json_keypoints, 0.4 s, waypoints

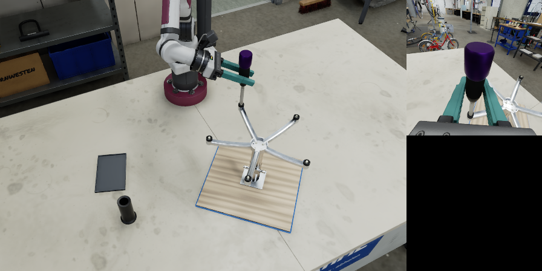R 344 61 312, 43 82 -37, 89 -46 0, 31. Camera 1041 -421 1014, -59 28 -75, 43 90 0
{"arm": {"points": [292.9, -37.8, 356.7, 321.8, 72.6, 311.8, 367.0, 49.1, 311.9]}}

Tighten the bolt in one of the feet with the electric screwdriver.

{"arm": {"points": [291.1, -36.9, 356.8, 333.6, 66.4, 311.9, 351.5, 57.1, 311.9]}}
